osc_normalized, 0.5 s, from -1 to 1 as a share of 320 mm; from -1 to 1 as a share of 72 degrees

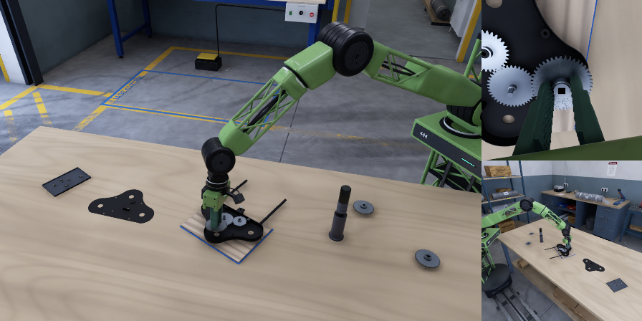R 1096 -20 48, 12 14 -98, 69 70 19, 21. Base. Camera 1398 792 923, -35 -73 -59, -90 43 0

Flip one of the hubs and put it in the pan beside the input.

[0.013, 0.012, -0.031, 0.011, -0.003, -0.053, 0.74, 0.000, 0.000, 0.000]
